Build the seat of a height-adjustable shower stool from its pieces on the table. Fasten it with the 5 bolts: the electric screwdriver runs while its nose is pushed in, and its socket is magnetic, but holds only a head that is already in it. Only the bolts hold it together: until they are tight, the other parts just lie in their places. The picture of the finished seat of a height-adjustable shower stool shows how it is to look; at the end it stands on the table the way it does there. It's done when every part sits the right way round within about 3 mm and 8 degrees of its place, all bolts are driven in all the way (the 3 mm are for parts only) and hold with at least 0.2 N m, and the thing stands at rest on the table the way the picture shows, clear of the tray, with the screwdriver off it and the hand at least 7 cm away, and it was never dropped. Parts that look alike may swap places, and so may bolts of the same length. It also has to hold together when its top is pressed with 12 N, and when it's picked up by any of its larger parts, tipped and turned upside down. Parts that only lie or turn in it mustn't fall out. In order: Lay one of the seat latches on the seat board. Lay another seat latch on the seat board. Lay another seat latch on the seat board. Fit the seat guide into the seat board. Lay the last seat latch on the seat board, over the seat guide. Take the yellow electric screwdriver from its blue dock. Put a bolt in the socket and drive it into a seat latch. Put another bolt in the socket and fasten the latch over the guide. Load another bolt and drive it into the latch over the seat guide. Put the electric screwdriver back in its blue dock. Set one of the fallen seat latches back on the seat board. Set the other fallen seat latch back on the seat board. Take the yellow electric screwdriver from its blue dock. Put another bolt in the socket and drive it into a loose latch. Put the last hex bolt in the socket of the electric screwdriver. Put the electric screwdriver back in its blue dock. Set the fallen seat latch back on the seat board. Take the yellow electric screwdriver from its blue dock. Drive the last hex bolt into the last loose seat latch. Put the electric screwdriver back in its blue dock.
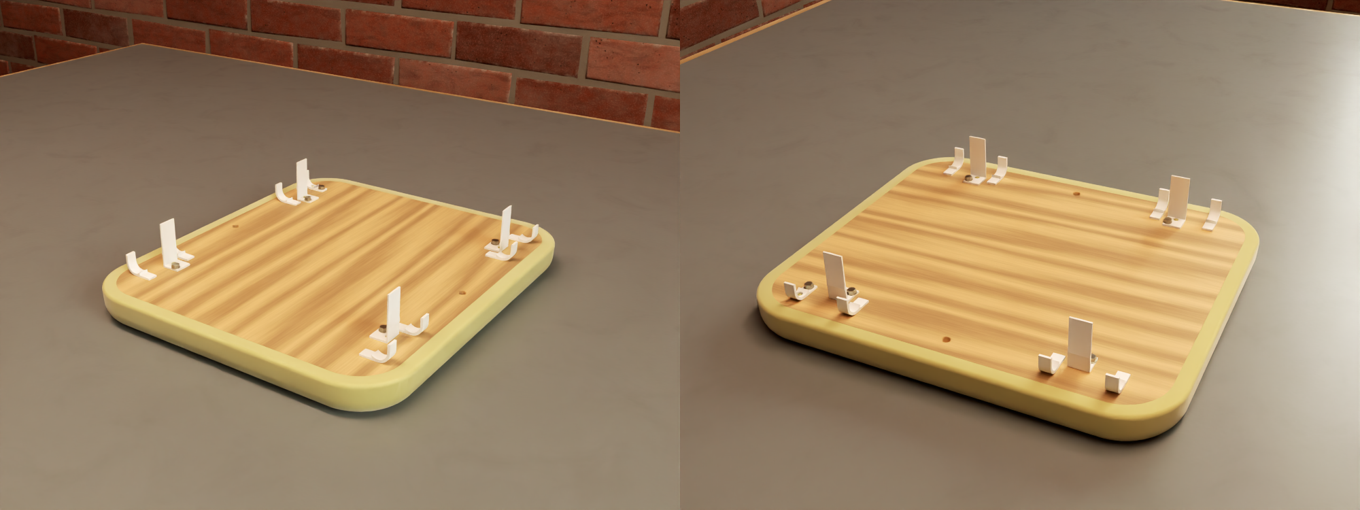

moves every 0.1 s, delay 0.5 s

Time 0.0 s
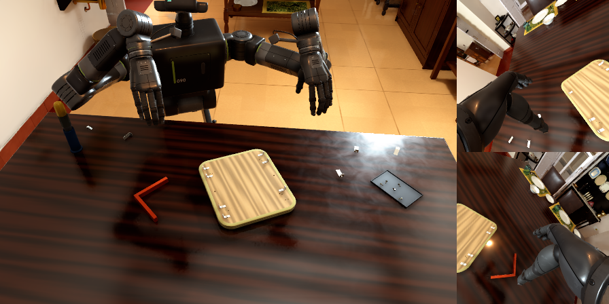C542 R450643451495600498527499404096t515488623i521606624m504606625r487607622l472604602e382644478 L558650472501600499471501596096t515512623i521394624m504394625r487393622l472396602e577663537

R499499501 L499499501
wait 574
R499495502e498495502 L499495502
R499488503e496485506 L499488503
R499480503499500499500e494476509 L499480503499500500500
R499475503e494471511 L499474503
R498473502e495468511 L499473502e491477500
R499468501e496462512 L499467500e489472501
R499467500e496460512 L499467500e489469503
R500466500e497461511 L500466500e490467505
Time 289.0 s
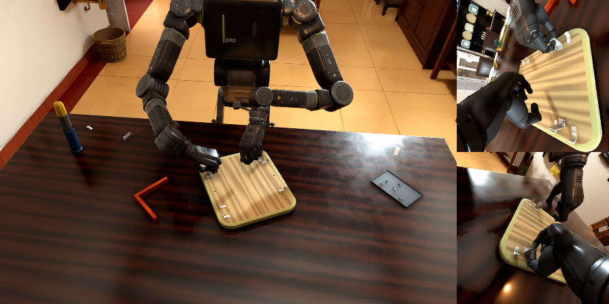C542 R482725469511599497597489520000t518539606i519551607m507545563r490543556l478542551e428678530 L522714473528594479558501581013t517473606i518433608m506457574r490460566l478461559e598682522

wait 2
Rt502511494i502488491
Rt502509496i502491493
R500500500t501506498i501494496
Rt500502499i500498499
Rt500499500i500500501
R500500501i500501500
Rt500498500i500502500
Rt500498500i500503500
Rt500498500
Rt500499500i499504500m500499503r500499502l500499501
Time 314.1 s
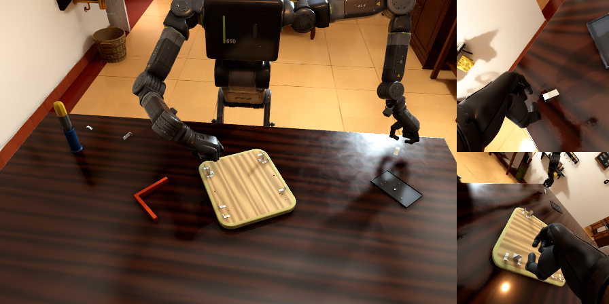C542 R482710468511599497597490520005t517532606i518562608m506543574r490540566l479539560e425675527 L668727511500600501412499548010t517471606i518435608m506457574r490460566l478461559e649615567

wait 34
L497500497
L492503490501499500500
L489507485501498500500
L491510488
L495511493
L498512497
L499510499
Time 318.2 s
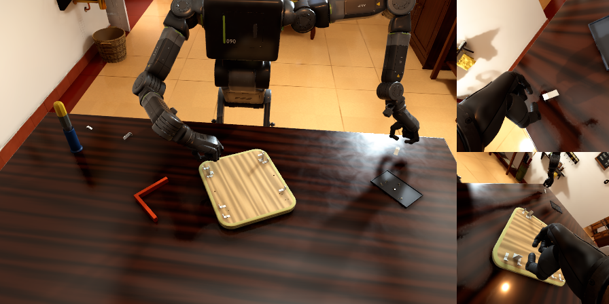C542 R482710468511599497597490520005t517532606i518562608m506543574r490540566l479539560e425675527 L668727511500600500412500547010t517471606i518435608m506457574r490460566l478461559e649615567

L498504501
L497500502
L496499503
L496499503
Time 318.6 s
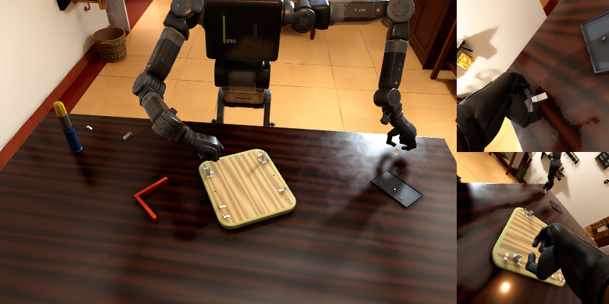C542 R482710468511599497597490520005t517532606i518562608m506543574r490540566l479539560e425675527 L665732506499600502411499545010t517471606i518435608m506457574r490460566l478461559e650623566

L496498503
L496497503
L496496503
L496497502
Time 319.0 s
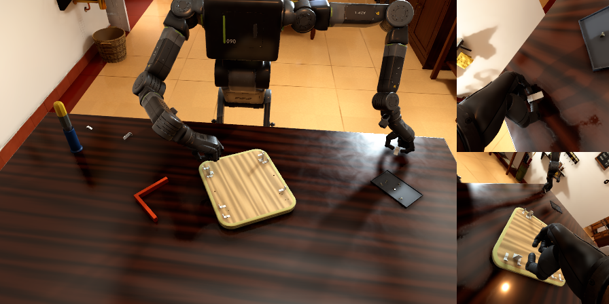C542 R482710468511599497597490520005t517532606i518562608m506543574r490540566l479539560e425675527 L664735506500600501411499545010t517471606i518435608m506457574r490460566l478461559e650626566

hold
L498499501499499499500t500496500i500505500
L498499501497499496500
L498500502495498493500t500496500i500505500
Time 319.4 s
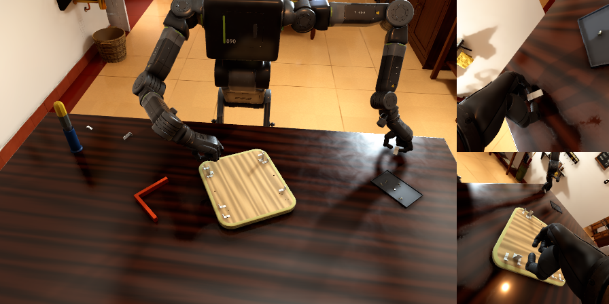C542 R482710468511599497597490520005t517532606i518562608m506543574r490540566l479539560e425675527 L663734507500600501411499545010t517471606i518435608m506457574r490460566l478461559e650625566

L497500502495498492500i501505500
L497500501496498493500i501505500
Lt500498500i501505500
L499499501499500498500t500497500i500505500
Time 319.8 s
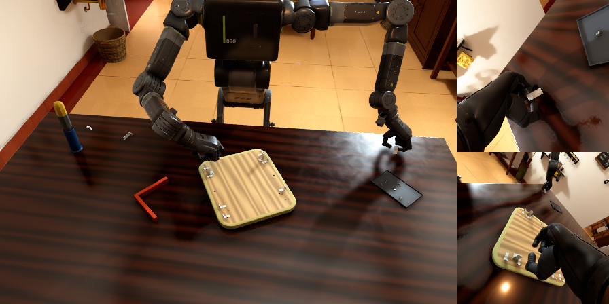C542 R482710468511599497597490520005t517532606i518562608m506543574r490540566l479539560e425675527 L662734508500600501411500545008t517470606i518436608m506457574r490460566l478461559e650625566

Lt500497500i500505499
Lt500497500
Lt500497500
Lt500501500i500501500
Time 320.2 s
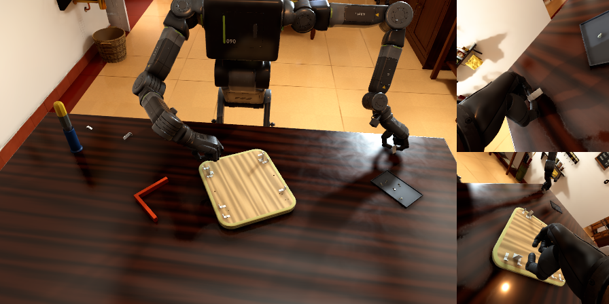C542 R482710468511599497597490520005t517532606i518562608m506543574r490540566l479539560e425675527 L661734508510599495410512542001t517466606i519442608m506457574r490460566l478461559e650628566

Lt500499499i500503499m500500499r500500499
Lt501496497i501505497m500500497r500500497l501499498
L499493500t501494496i501506496m500500497
L499485500t501495497m500500497r500500497l501499497
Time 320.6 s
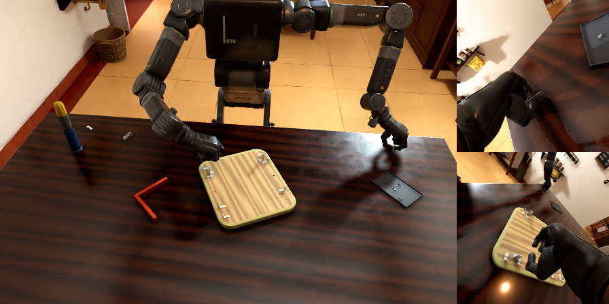C542 R482710468511599497597490520005t517532606i518562608m506543574r490540566l479539560e425675527 L661735508512599494410514542000t517463606i519448608m506457574r490460566l478461559e650628566

L500481500t501494497m500500497r500500497
L500481500m500500497r500500497l500500498
L499487501m500500497r500500497l500500498
L499493501m500500497l500500498
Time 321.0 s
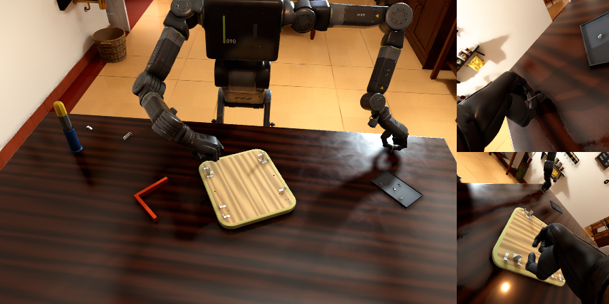C542 R482710468511599497597490520005t517532606i518562608m506543574r490540566l479539560e425675527 L661735508512599494410513542000t517462606i519449608m506457573r490460565l479461559e650628566

Lm500500497r500499497l500499498
Lm500500497l500499498
Lr500499498l500499498
Lm500499498r500499498
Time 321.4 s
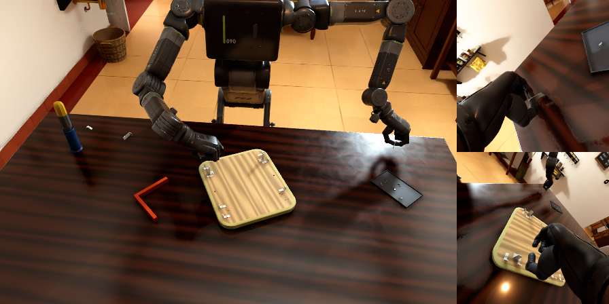C542 R482710468511599497597490520005t517532606i518562608m506543574r490540566l479539560e425675527 L661728508512599494410514542000t518462606i519449607m506457569r490460561l479460555e649622566

Ll500499499
Lm500499499r499499499
L499499500r499498499
hold
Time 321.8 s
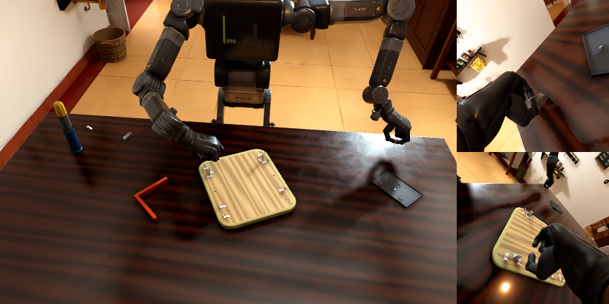C542 R482710468511599497597490520005t517532606i518562608m506543574r490540566l479539560e425675527 L661727508512599494410514542000t518462606i519449607m507456564r490459558l479459552e649621566

Lr500499500
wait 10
Lt501494498
hold
hold
Li501506497
hold
hold
hold
hold
hold
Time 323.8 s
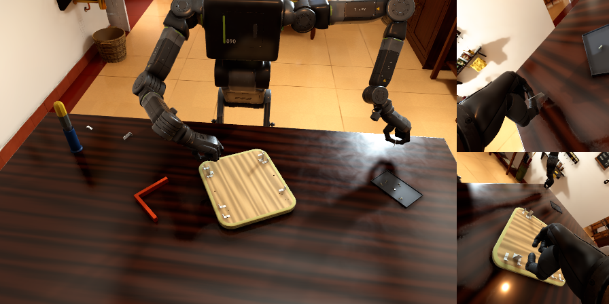C542 R482710468511599497597490520005t517532606i518562608m506543574r490540566l479539560e425675527 L661727508512599494410513542000t517461606i519449607m507455563r490457556l478458551e649621566

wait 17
R499498501499499500500 L496498499500500501500
R498496505496495498500 L486495495500502502500
R497494510494491497500 L475491490500505504500
R497493514492488496500 L464488485500507505500
R497492516490485495500e490500510 L457486481500508506500
R496491516490484494500 L455487481500508507500
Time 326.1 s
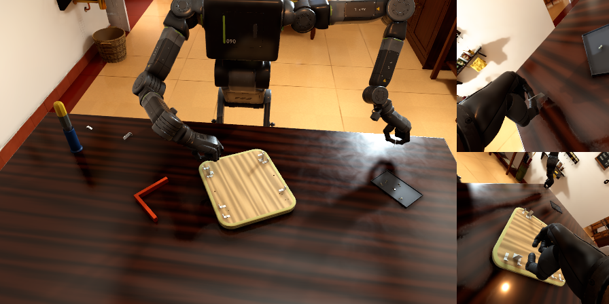C542 R482710468511599497597490520005t517532606i518562608m506543574r490540566l479539560e425675527 L661727508512599494410513542000t517462606i519449608m507455563r490457556l478458551e649621566

R496490517490484494500 L454487482500508507500
R496492517490485495500 L454489484500509507500
R496491516490484495500 L453488485499509506500
R495492515491484495500 L453489487499509506500
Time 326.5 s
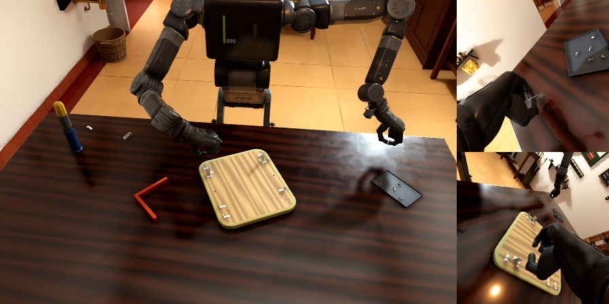C542 R482708472517598489593488535005t517532606i518562608m506543574r490540566l479539560e423676530 L650723503505600493413508549000t517462606i519449608m507455563r490457556l478458551e649620566

R496492515491484494500 L453489487499509507500
R495491515490485494500 L452489488499510507500
R496491515490485495500 L452490489498510506500
R496492515490484495500 L452490490497510506500
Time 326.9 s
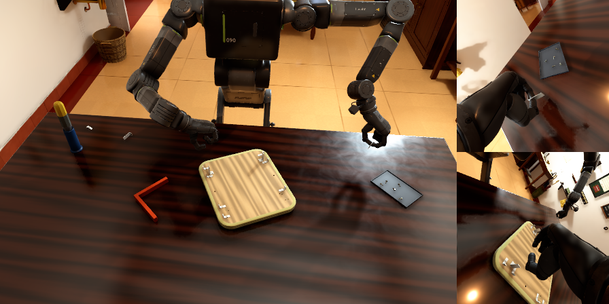C542 R481704478528594479581489557005t517532606i518562608m506543574r490540566l479539560e418676534 L630718495495600493419500559000t517462606i519449608m507455563r490457556l478458551e650625566

R496492515490484495500 L453491491497510507500
R496492515490484495500 L451491493497510507500
R495492515490485495500 L450492496496510506500
R495492514490485494500e490496506 L450493496495511506500
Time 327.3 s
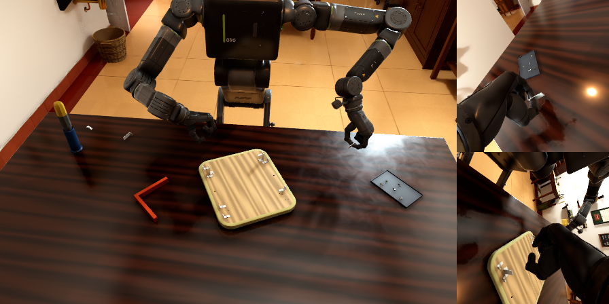C542 R480700484540588474565493576005t517532606i518562608m506543574r490540566l479539560e415677538 L610714490485599493429494570000t517462606i519449608m507455563r490457556l478458551e649633564

R496493514491485495500e486491504 L452494496496511506500e487534490
R499497511492486496500 L452493495496510506500
R504502508493489496500 L451492496495510507500
R509507502496493497500 L451491495494510507500
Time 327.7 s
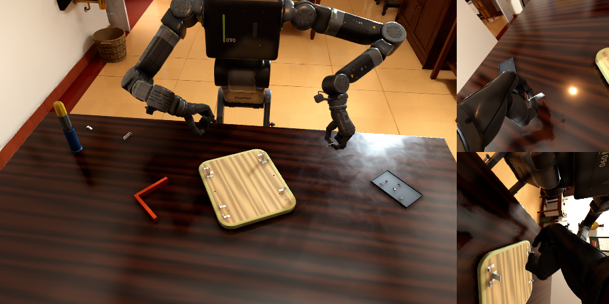C542 R479697490553580472545502589005t517532606i518562608m506543574r490540566l479539560e412677541 L589711487474596492440491580000t517462606i519449608m507455563r490457556l478458551e647645560

R511510498 L452492496494510506500
R507507497 L452493497494510506500
L450495499493511506500e476524485
L450496501493510506500
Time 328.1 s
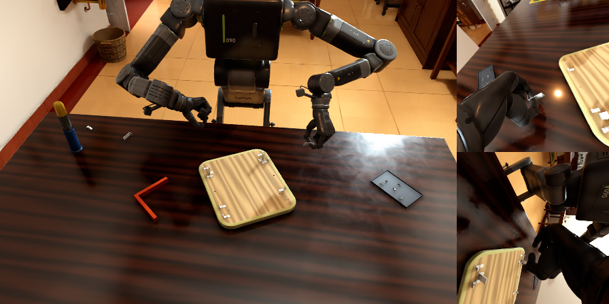C542 R479695495564573474526512596005t517532606i518562608m506543574r490540566l479539560e407675543 L569708485465593491454491588000t517462606i519449608m507455563r490457556l478458551e641660555

L450496502493510506500
R500499501 L451497503492510506500
L452498505491509506500e474521493
L452499508492509506500
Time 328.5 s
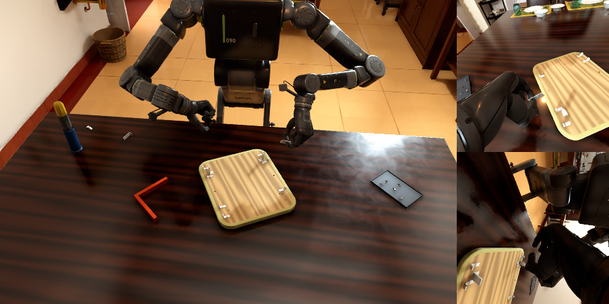C542 R482698494566571475522513597005t517532606i518562608m506543574r490540566l479539560e410677542 L548705483455589489469496595000t517462606i519449608m507455563r490457556l478458551e632672549

L452499510492509506500
L452500511491509506500
L453501511491509506500
L454501512491509506500e472516501
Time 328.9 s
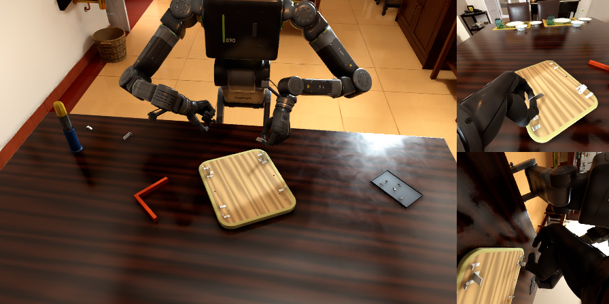C542 R482698494566571475522513597005t517532606i518562608m506543574r490540566l479539560e410677542 L527704484446583487483504598000t517462606i519449608m507455563r490457556l478458551e621682544

L457501512492508505500
L468501510493505504500
L478502507495504503500
L490501504498502502500
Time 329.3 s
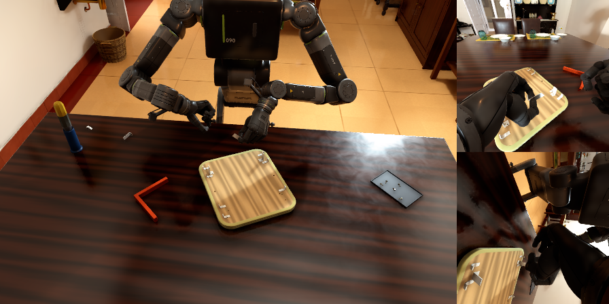C542 R482698494566571475522513597005t517532606i518562608m506543574r490540566l479539560e410677542 L506704487438577485495516599000t518462606i519449608m507455563r490457556l478458551e609691543

hold
hold
hold
L501499500
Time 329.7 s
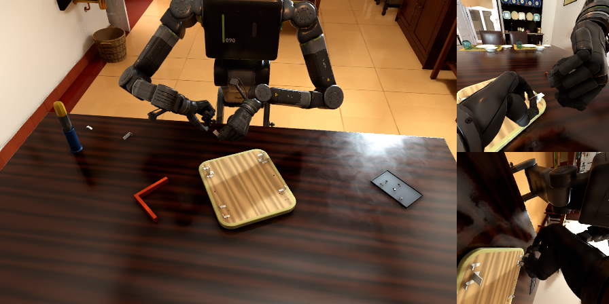C542 R482698494566571475522513597005t517532606i518562608m506543574r490540566l479539560e410677542 L490705492431571483504526596000t518462606i519449608m507455563r490457556l478458551e598698544

hold
hold
hold
hold
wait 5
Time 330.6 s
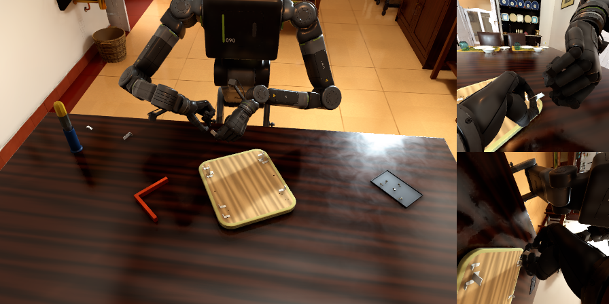C542 R482698495566571475522513597005t517532606i518562608m506543574r490540566l479539560e410677542 L488705492430570484505527596000t518462606i519449608m507455563r490457556l478458551e596699545

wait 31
R503503499502500498500
R505507498504500496500
R507509497504500495500
R507508497
R507508498501500498500
R506507499
R505504500 Li501506496
R502501500
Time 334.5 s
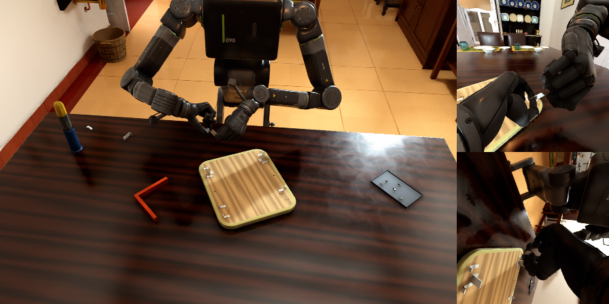C542 R483700494569569478523509597005t517532606i518562608m506543574r490540566l479539560e411678542 L488705492430570484505527596000t518462606i519449608m507455563r490457556l478458551e596699545

hold
hold
hold
hold
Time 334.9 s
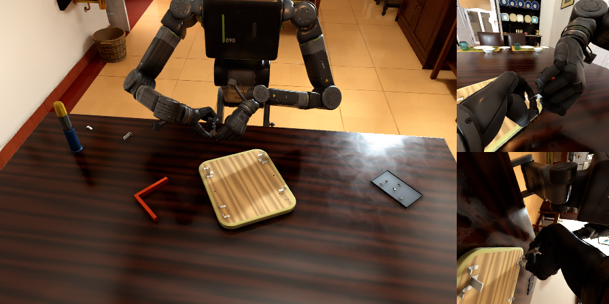C542 R486703493571568479523507597005t517532606i518562608m506543574r490540566l479539560e413680542 L488705492430570484505527596000t517462606i519449608m507455563r490457556l478458551e596699545

Rt500502500i500497500
Rt500505500i500495500
Rt500504500i500495500
Ri500495500
Rt500501500i501494500
Rt500501500i501494499
Rt500502500
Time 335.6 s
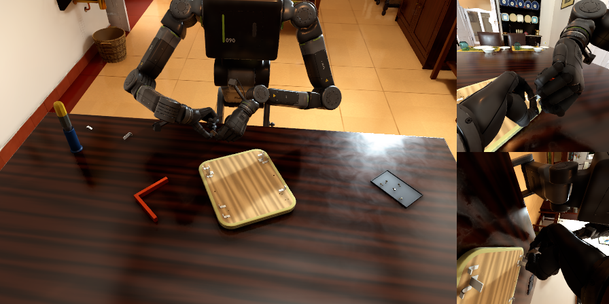C542 R486704493571568479523507597005t517533606i518562608m506543574r490540566l479539560e414680542 L488705492430570484505527596000t518462606i519449608m507455563r490457556l478458551e596699545

Rt500503500
Rt500504500i500499500
Rt500500499i500498499
Rt501502498i501496498m500501499r500501499l500500498
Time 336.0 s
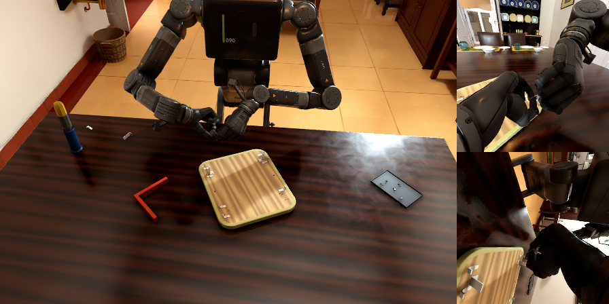C542 R486704493571568479523507597000t517537606i519555609m506543574r490540566l479539560e414680542 L488705492430570484505527596000t518462606i519449608m507455563r490457556l478458551e596699545

Rt501504497i501493496m500500497r500500497
Rt501505497l501500497
Rt501506497m500500497r500500497
Rm500500497r500500497l501501497 Lt501495497
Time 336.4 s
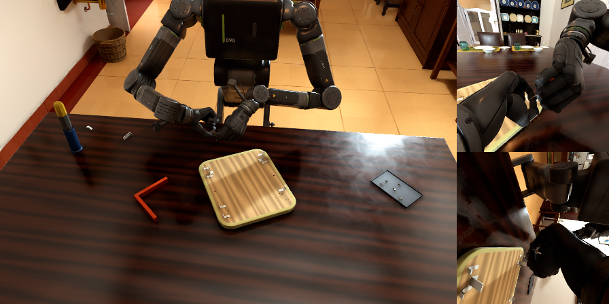C542 R486704493571568479523507597000t517539607i519553608m506543574r490540566l479539560e414680542 L488705492430570484505527596000t518462606i519449608m507455563r490457556l478458551e596699545

Rm500500497r500500497 Lt501498499i501503498
Rm500500497r500500497l500500498 Lt500501500i500500501
Rm500500497r500501497l500500498 Li500499500
Rm500500497l500500498 Lt500502500i500498500
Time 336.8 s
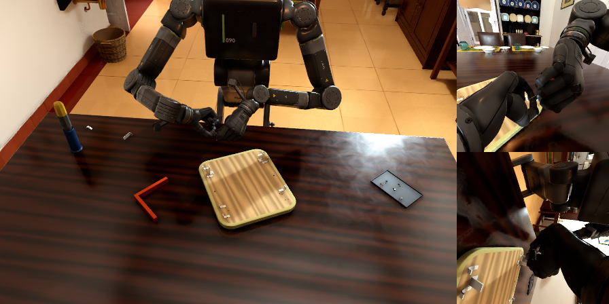C542 R486704493571568479523507597000t518539606i519552608m506543571r490540563l479539558e414680542 L488705492430570483505527596000t518461606i519449608m507455563r490457556l478458551e596699545

Rm500500497r500501498l500501498 Lt500502500i500498500
Rm500501498 Lt500504500i499497500
Ri501493496r499501499l500501499 Lt500508500i498488499m500501505r500500503l500500502
Rm500501499l500501499 Lt500510500i498486499m500501506r500502506l501502505
